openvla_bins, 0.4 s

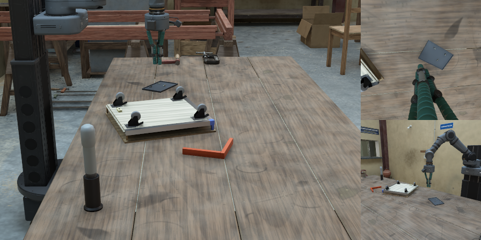R -95 -247 2267, 1 94 34, -66 -25 71, 9. Base. Camera 649, -1 -94 -33

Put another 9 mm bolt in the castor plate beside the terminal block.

128 128 128 128 128 128 16 129 40 128
